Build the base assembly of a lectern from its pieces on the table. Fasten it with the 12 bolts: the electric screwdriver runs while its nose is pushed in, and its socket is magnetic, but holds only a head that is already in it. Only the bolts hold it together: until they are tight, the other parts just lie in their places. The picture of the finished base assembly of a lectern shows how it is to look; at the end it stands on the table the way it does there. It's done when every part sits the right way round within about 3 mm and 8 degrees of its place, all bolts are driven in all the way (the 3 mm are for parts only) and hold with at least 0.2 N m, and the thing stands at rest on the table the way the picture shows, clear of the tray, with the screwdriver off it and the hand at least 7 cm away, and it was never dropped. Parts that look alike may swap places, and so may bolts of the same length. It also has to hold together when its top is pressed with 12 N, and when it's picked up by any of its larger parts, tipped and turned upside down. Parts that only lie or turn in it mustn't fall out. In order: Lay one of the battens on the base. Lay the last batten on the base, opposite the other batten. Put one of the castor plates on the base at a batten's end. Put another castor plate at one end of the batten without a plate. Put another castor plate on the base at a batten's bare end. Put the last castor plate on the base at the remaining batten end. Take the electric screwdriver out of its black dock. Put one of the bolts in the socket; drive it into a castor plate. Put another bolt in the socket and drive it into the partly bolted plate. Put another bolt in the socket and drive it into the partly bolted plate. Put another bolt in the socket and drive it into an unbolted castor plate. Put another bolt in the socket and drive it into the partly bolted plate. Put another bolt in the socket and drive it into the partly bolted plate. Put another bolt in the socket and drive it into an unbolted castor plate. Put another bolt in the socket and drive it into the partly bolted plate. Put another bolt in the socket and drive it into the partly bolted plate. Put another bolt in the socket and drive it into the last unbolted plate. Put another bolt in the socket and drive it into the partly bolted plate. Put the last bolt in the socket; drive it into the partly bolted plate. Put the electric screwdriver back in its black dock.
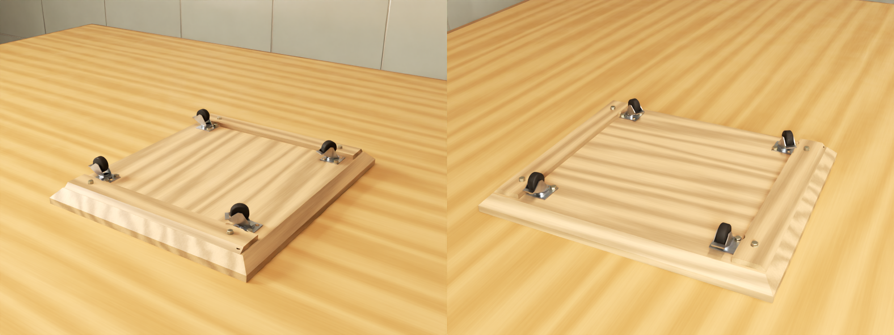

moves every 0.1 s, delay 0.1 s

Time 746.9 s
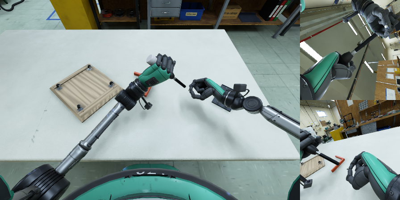C557 R539610331417555509505492600000t518540606i519553607m507545563r490543556l478542551e618565232 L516576345536477590427553543000t535436602i520462568m505464568r491468563l478469561e429601245 E500552

L502502499499500501500r499491492
L500500500
hold
hold
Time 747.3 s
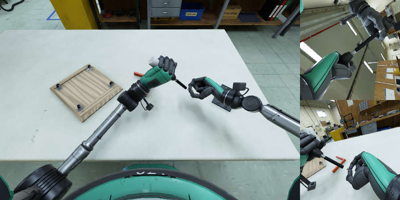C557 R538609331417555509505492600000t518540606i519553607m507545563r490543556l478542551e618564232 L516577345536478590427553543000t535436602i520462568m505464568r491468564l478469561e430601245 E500552

Lr498491491
hold
Li501492488m500491492
hold
hold
hold
Ll500492488
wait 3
Lr499491491
hold
L500500500499499500500
L501503501495496500500
L501505502491492500500
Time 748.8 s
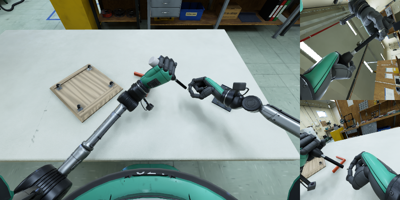C557 R538609331417555509505492600000t518540606i519553607m507545563r490543556l478542551e618564232 L516578345534480592426554539000t535436602i520463568m506464568r491468563l478469561e430601244 E500552

L501507501490490500500
L500507500491491500500
L501505500494495500500
L502503500r500490492
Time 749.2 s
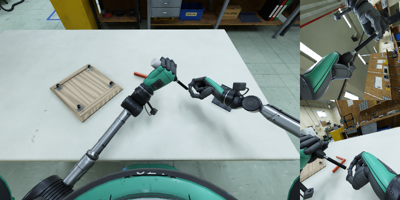C557 R538609331417555509505492600000t518540606i519553607m507545563r490543556l478542551e618564232 L516582346523491597422558524000t535436602i520463568m506464568r491468563l478469561e435603238 E500552

L503502501
L503501501501501500500
L504498499505506500500
L505495498510510500500r499491491
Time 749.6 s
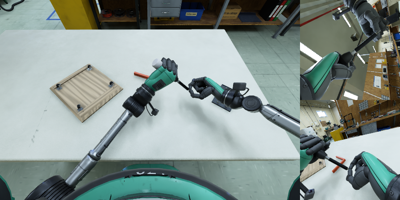C557 R538609331417555509505492600000t518540606i519553607m507545563r490543556l478542551e618564232 L518582346527488596423557528000t535436602i520463568m506464568r491468564l478469561e435602240 E500552

L506494498513512500500
L506494498513513500500
L505494497513513500500
Rt501506497 L505494496513513500500
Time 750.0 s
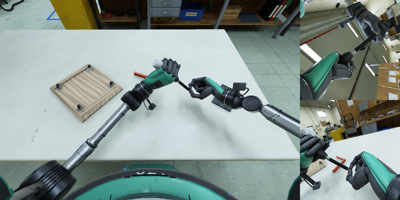C557 R538609331417555509505492600000t518540606i519553607m507545563r490543556l478542551e618564232 L521579345544470585431549553000t535436602i520463568m506464568r491468564l478469561e431600250 E500552

L505495495513513500500r498491491
L504495495513513500500
L504495495513513500500
L505495495512513500500
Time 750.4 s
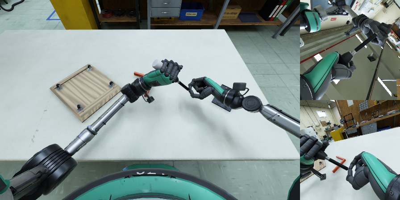C557 R538609331417555509505492600000t517540606i519553608m507545563r490543556l478542551e618564232 L523576342558455567443536574000t535436602i520463568m506464568r491468563l478469561e432596260 E500552

L504495495512514500500
L504495494513514500500
L504496493513513500500
L503496493512513500500
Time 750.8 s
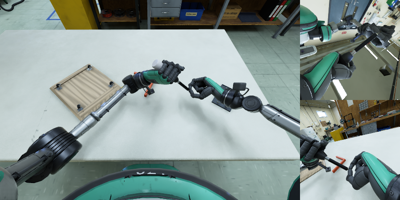C557 R539609331417555509505492600000t517540606i519553608m507545563r490543556l478542551e618564232 L525574338570443544460520589000t535436602i520463568m506464568r491468563l478469561e435591271 E500552

L503496493512513500500
L504497494513513500500
L503497493513513501500
L503497494510510501500r499491492
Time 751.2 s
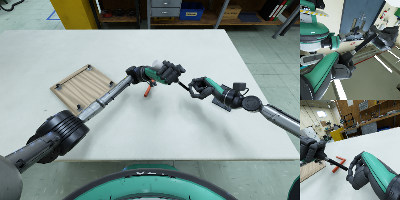C557 R538609331417555509505492600000t517540606i519553608m507545563r490543556l478542551e618564232 L526573334576437518478502598000t535436602i520463568m506464568r490468563l478469561e441583281 E500552

L501499499501501500500
L500500504492492500500
L499501507487487500500
L498502507486486500500l501491487
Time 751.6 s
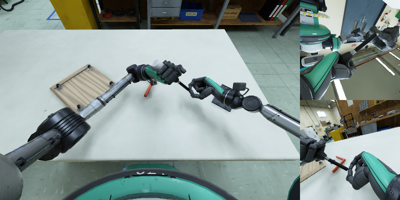C557 R539609331417555509505492600000t517541606i519553608m507545563r490543556l478542551e618564232 L526573336574439528472509595000t535436602i520463568m506464568r491468564l478469561e439586277 E500552

L498503507487486500500r500491491
L498503507487487500500i501491489
L498503506487487500500m500492492e489512479
L497504505487487500500
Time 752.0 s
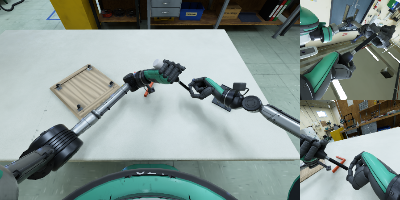C557 R539609331417555509505492600000t517541606i519553608m507545563r490543556l478542551e618564232 L525575340567448553454526585000t535436602i520463568m506464568r491468563l479469561e433592268 E500552

L496504504487486499500
L495504504487486499500
L496504504487486500500r499491492
L496504504487487500500
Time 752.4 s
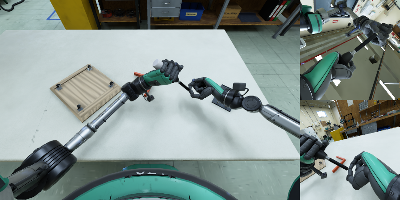C557 R539609331417555509505492600000t517541606i519553608m507545563r490543556l478542551e618564232 L523577343554460574438541567000t535436602i520463568m506464568r491468563l479469561e430597258 E500552

L495504504487487499500
L495504503486486499500l500492488
L495505503486486500500
L495505502487486500500r498491491
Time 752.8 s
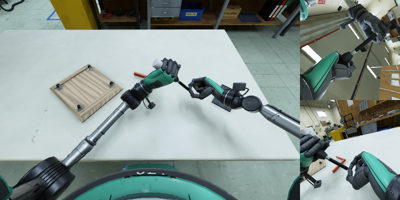C557 R538609331417555509505492600000t517541606i519553608m507545563r490543556l478542551e618564232 L520580345538477590427553544000t535436602i520463568m506464568r491468564l478469561e431601247 E500552

L495504502487486500500
L495504501488488500500
Re502495503 L497502500493493500500
Lm499491492
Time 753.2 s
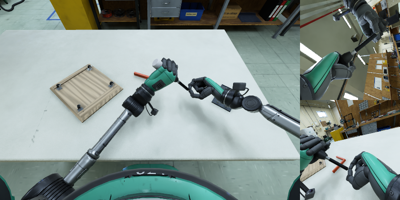C557 R538609331417555508505492600000t517541606i519553608m507545563r490543556l478542551e618564233 L517583346523492597422558524000t535436602i520463568m506464568r491468563l478469561e435603239 E500552

hold
hold
hold
Rt501505497
Rt501504497i501496497
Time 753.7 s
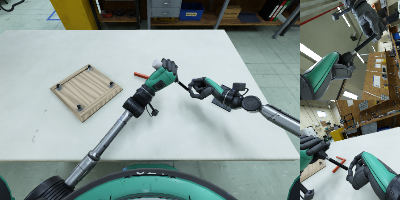C557 R538609331417555509505492600000t517541606i519553608m507545563r490543556l478542551e618563233 L517583346523492597422558523000t535436602i520463568m505464568r491468563l478469561e436603239 E500552

Rt501503498i501497498
Rm500500501
Rr500500501l501499501
Rt500502499i500498499m500499502r500499502 Lr499490492
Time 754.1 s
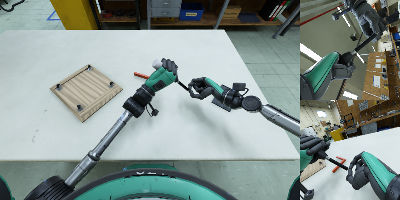C557 R538609331417555509505492600000t518540606i519553608m507545563r490543556l478542551e618563233 L517583346523492597422558524000t535436602i520463568m505464568r491468563l478469561e436603239 E500552

Rm500499502l501499502
Rm500499503r500499502
hold
Rl500500501
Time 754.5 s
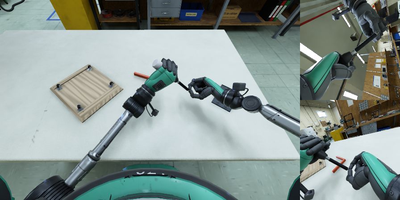C557 R538609331417555509505492600000t517540606i519553608m507544566r490542559l479541553e618563233 L517583346523492597422558524000t535436602i520463568m505464568r491468564l478469561e436603239 E500552

Rr500500501 L499498500m500491493r499491491
Rm499500501 L498497500
Rl500500501 L497496500
L497495499501501500500
L498493499505505500500
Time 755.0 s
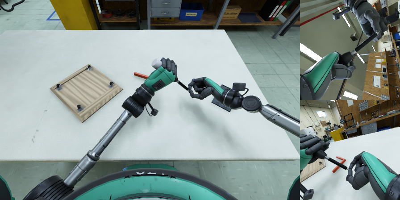C557 R538609331417555509505492600000t517540606i519553608m506544567r490542560l479541554e618563233 L516582346523491597422558524000t535436602i520463568m505464568r491468564l478469561e434603239 E500552

L499492499508508500500
L499492499509510500500m500492492
L499492499508509500500
Rm500500501 Li500492488
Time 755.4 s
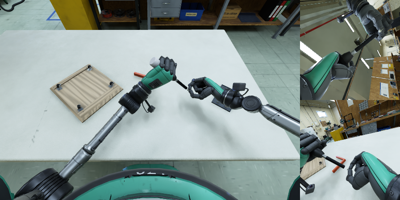C557 R538609331417555509505492600000t517540606i519553608m506544567r490542560l478541555e618563233 L516578346534480592426554540000t535436602i520463568m506464568r491468563l478469561e429601246 E500552

hold
hold
hold
L500499500
hold
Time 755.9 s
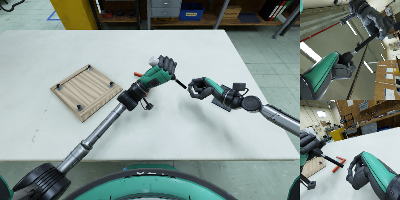C557 R538609331417555509505492600000t517540606i519553608m506543568r490542560l478541555e618563233 L516577346536478591427553542000t535436602i520463568m506464568r491468563l478469561e429600246 E500552

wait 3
Li501492488
hold
hold
Rt501502499
hold
hold
L499498500
